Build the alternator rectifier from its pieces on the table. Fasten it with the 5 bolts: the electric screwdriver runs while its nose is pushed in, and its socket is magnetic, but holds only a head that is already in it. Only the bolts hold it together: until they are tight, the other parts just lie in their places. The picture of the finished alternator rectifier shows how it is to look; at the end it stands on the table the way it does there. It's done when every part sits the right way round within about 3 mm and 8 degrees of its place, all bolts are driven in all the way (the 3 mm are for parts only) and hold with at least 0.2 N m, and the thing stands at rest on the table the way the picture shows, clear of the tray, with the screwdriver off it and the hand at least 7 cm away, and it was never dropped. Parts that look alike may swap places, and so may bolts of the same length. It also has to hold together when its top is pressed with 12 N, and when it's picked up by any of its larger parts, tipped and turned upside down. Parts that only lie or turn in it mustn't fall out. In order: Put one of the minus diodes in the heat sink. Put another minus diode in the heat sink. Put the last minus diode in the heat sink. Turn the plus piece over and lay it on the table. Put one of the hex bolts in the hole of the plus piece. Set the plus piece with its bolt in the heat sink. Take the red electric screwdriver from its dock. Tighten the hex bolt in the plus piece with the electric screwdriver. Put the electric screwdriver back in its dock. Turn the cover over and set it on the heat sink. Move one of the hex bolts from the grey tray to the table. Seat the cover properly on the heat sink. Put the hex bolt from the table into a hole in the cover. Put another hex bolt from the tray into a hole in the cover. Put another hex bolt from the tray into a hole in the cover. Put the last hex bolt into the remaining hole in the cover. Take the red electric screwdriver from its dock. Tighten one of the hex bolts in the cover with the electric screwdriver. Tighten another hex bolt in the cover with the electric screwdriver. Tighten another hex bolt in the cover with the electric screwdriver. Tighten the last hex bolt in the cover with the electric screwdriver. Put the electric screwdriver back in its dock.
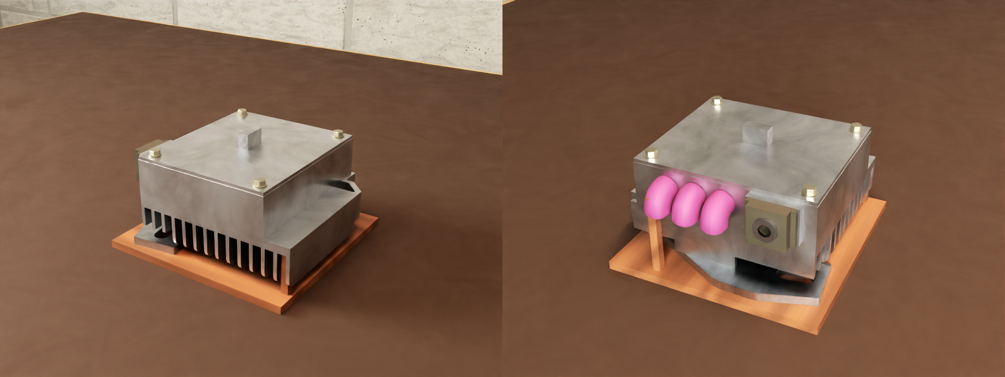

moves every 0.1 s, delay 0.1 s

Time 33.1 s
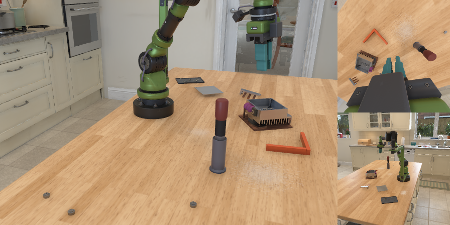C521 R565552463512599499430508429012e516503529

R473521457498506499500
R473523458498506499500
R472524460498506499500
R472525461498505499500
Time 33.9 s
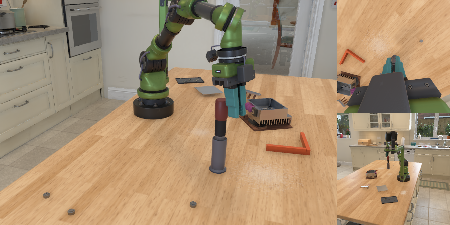C521 R541573429513599491419506442012e512516510

R472532466497506500500
R472535468497506500500
R473537470497506500500
R474539472497506501500
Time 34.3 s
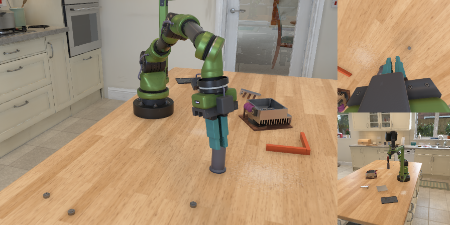C521 R529588414512598486414503449012e508526500

R476539476497505501500
R480537481498504500500
R487533486498504500500
R493528492
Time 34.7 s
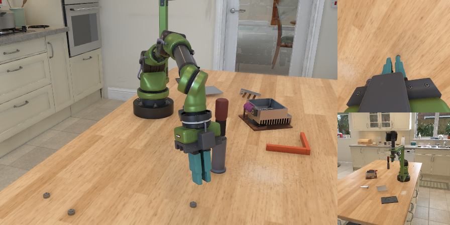C521 R520602406510598483411501455012e503538492

R496521496
R498513499
R500507500
hold
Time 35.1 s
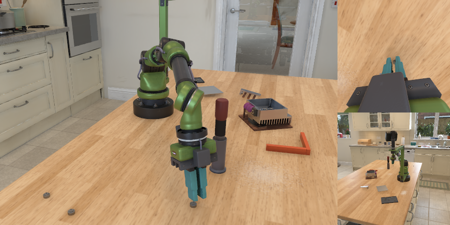C521 R517612403510598481410501456012e503543490

hold
hold
R500500500
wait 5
R499502501
R498504502
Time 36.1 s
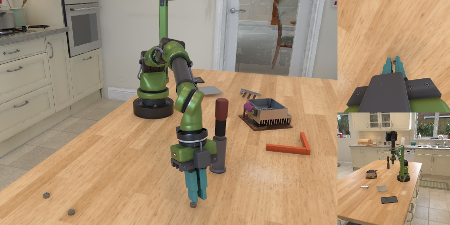C521 R517612403510598481410500456012e503543490

R497507502
R497510502
R498510502
R499507501
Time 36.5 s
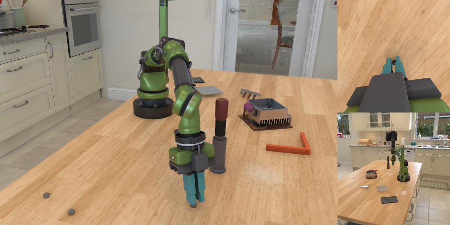C521 R516615404510598481410500456012e502542491

R500505501
R500503500
hold
hold
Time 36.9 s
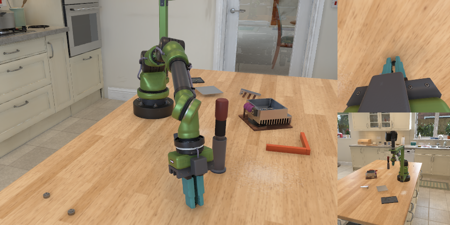C521 R516618405510598481410500456012e503543490

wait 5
R500501500500500500495
hold
hold
hold
R500501500500500500497
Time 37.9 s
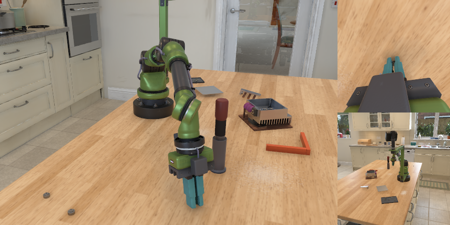C521 R516618404510598481410501456009e502543490

hold
R500501500500500500497
R500501500500500500497
R500501500500500500497
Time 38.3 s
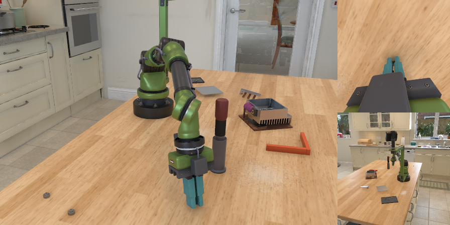C521 R516618404510598481410501456009e502543490

R500500500500500500497
R500500500500500500497
R500501500500500500497
R500501500500500500497
hold
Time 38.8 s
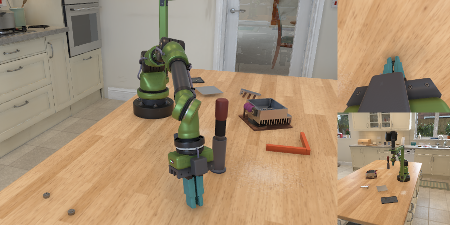C521 R516618404510598481410501456009e502543490

hold
R500501500500500500497
R500501500500500500497
R500501500500500500497
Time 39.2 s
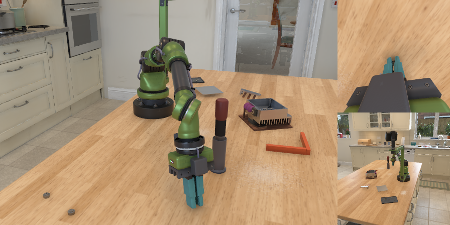C521 R516618404510598481410501456009e502543490

hold
hold
hold
hold
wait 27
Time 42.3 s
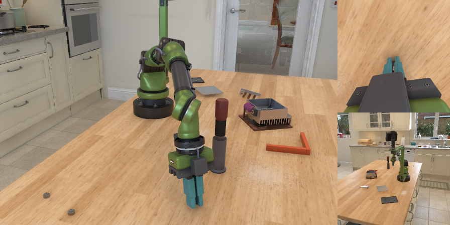C521 R516618404510598481410501456009e502543490

hold
hold
hold
hold
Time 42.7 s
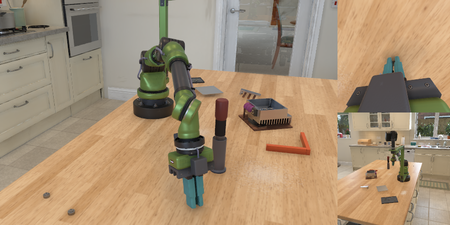C521 R516618404510598481410501456009e502543490

hold
hold
hold
hold
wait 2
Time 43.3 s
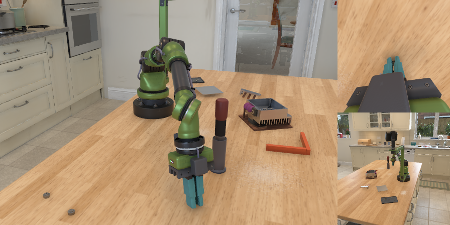C521 R516618404510598481410501456009e502543490

hold
hold
hold
hold
hold
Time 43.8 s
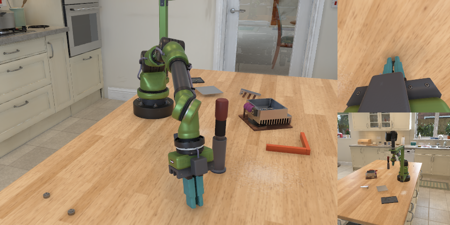C521 R516618404510598481410501456009e502543490

hold
hold
hold
hold
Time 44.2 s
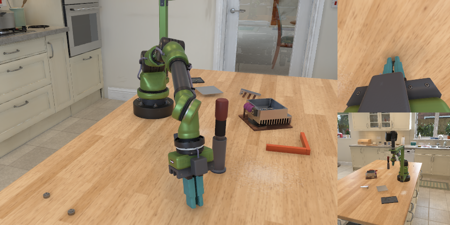C521 R516618404510598481410501456009e502543490

hold
R500499500
R500497501
R501491502
R505482503
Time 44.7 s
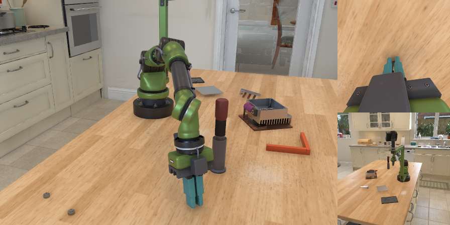C521 R516617405510598481410501456009e502542491

R509474507501498500500
R515468512501497500500
R521464516501496499500
R525463521502496499497
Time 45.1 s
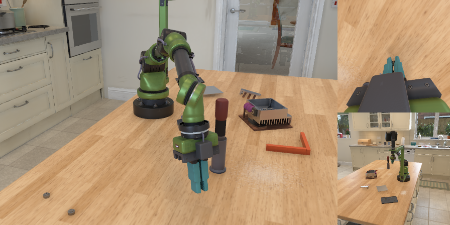C521 R520607408510598482411501454009e504535494

R528463524503495499500
R529464526503494499500
R529466528502493499500
R529468529502493499500
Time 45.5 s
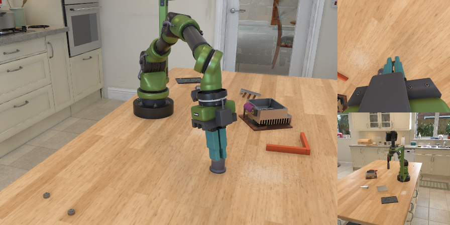C521 R532591418513598486415504448009e508524501

R530468530502493500497
R530468532502493500497
R529468534502492499497
R529470535502491499500
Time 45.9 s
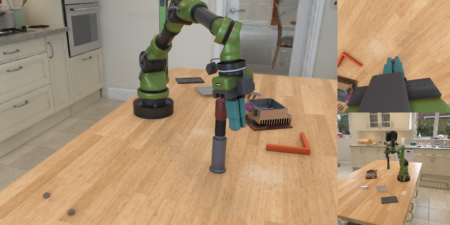C521 R545577431515598489421506439009e512515510

R530473536502491500500
R530476537502491500500
R529477539501490500497
R528479542501489500500
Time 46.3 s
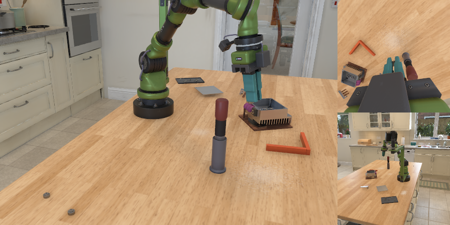C521 R558565446517598494430508429009e514508520

R527483543501489500500
R527487544501488500500
R527491545501488499500
R526496546501487500500
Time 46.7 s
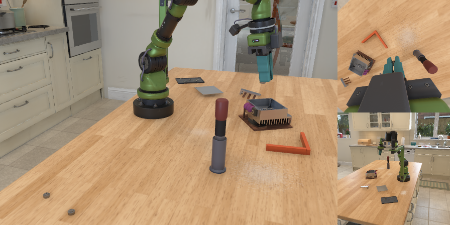C521 R570557465518598498443509418009e515502529

R525500546500487500500
R523505547499486500500
R521510547499486499500
R519513547499486499500
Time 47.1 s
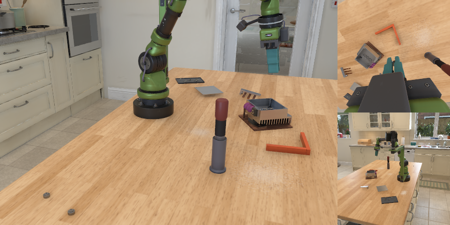C521 R581557485518598501460508409009e514498538

R517516546499486500500
R514519545499486500500
R512521543499487499500
R511525542498487499500
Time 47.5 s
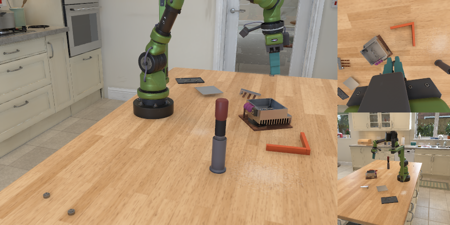C521 R588564505518598503480507402009e513496545

R510529541498487499500
R508533538498487499500
R507536535498487499500
R507538534498488499500
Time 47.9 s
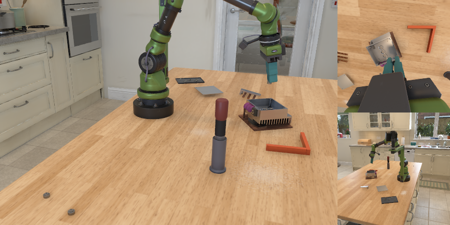C521 R593577522519598504500504400009e514495549

R506538531498490498500
R504536524499492498500
R503531516500495499500
R502525508500497500500
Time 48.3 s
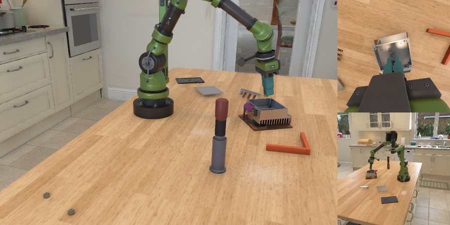C521 R595593535520598504515501401009e519497549

R501519503
R500513501
R500507500
hold
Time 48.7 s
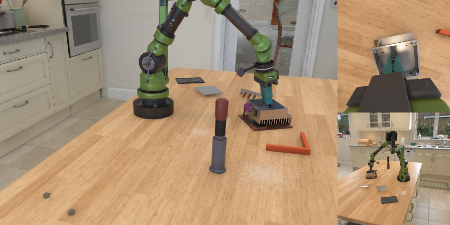C521 R596602537520598504518501402009e523500548

hold
R500500500
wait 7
R500501500
R501503500
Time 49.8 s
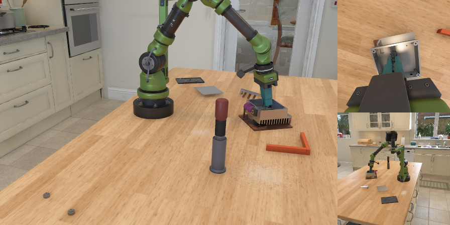C521 R596603537520598504518501402009e524500548

R501505500
R502506500
R501506500
R500505500
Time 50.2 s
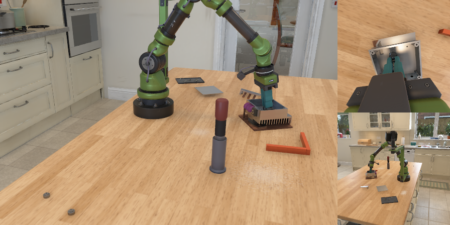C521 R597605537520598504518501402009e525501548

R500504500
R500503501
R500502501
hold
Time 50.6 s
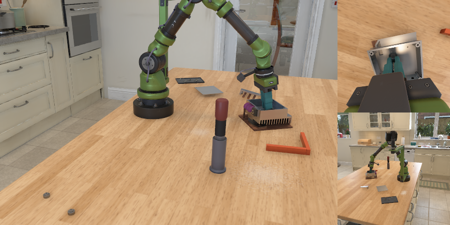C521 R597606537520598504518501402009e526501548

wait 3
R500500500
R500501500
R500502500500500500514
R500502500499500500505
R500501500
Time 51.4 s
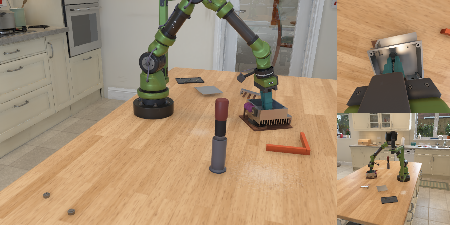C521 R597607537520598504518501402009e526501547

R500501499500500500500
hold
hold
R500501501
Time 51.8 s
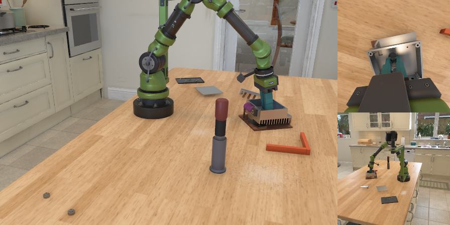C521 R597607537520598504518500402014e526501548

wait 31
R500500501
R500498501
R500493501
R499487500
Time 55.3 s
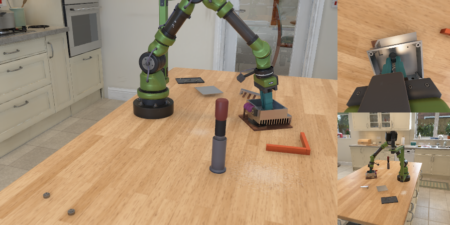C521 R597607537520598504518500402014e526501548

R497484499500501500500
R494484496501503500500
R486485490501507500503
R476486484502512501500
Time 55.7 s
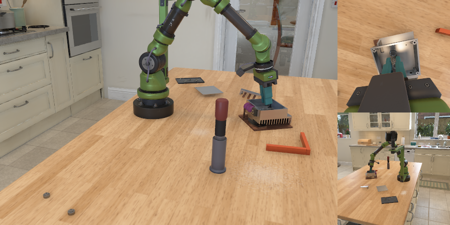C521 R595600537521598504516501401014e522499549

R468489478503518502500
R462493474503522502500
R458494471503523502503
R457494470503524501495
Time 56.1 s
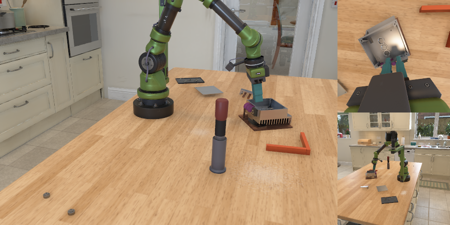C521 R582596528520598502491504401017e512494550

R456494469503525501500
R456495469502525501500
R456496468502525501505
R456496468501525501500
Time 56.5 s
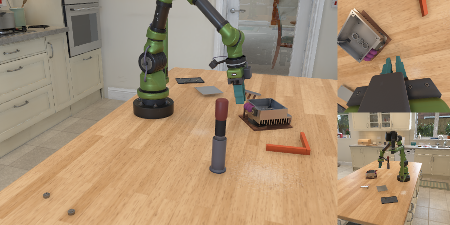C521 R563593515519598499456508411012e501491552

R457497467501524501500
R458498466500524501500
R458498465499525501500
R459498465499524501500
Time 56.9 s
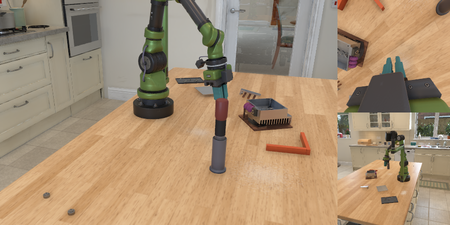C521 R544592501518598494426509433012e495489553

R459499463498523500500
R460500461498523500500
R460501461497523501500
R459502460497522501500
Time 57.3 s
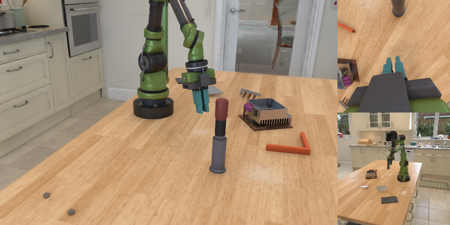C521 R526591485514598487407508463012e493490551

R459503460496520501500
R460503461496519501500
R461504461496518501500
R462504459496517501500
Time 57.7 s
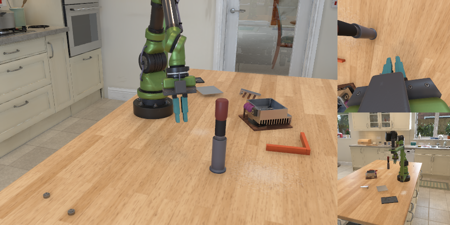C521 R508592468507597479400506494012e496491543

R463504458495516502500
R462505459495515502500
R462505460495514502500
R462505460496513502500
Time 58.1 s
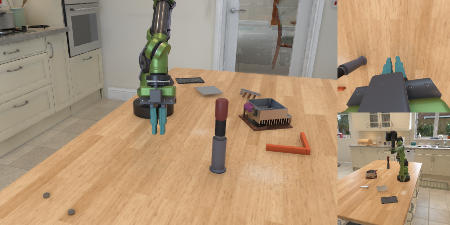C521 R492594450499596472402504518012e499496531

R463505460496512502500
R463506459496511502500
R463506458496510502500
R463506458496510502500e497528466
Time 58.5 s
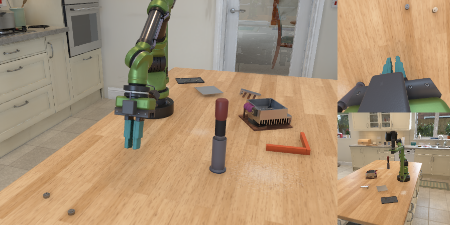C521 R475597433491594468407503535012e498504517

R462507459496509502500e501534466
R463509460497508502500e502540465
R464510461497507502500e498545466
R465510462497506503500e493549468
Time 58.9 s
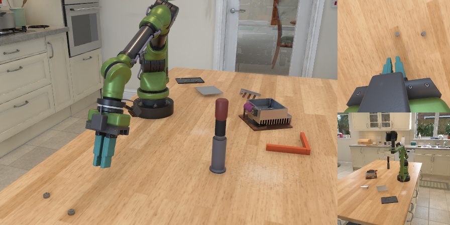C521 R458600416483592466412502548012e497519502

R470512465498505502500e488549473
R477515471498504502500e485546478
R485517480499503501500e489537485
R493518489
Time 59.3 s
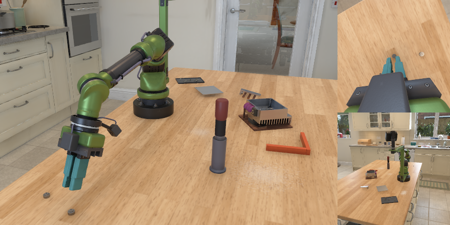C521 R444605401477591465417500555012e492540490

R498515495499500500500e501516496
R500510498
R501506500
hold
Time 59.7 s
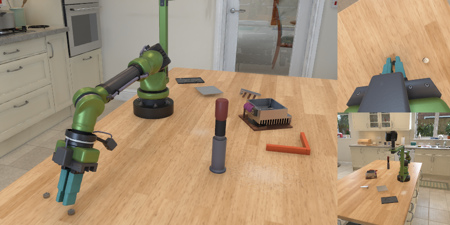C521 R442612398477591465417501556012e491548487

hold
hold
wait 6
R501502500
R501506500
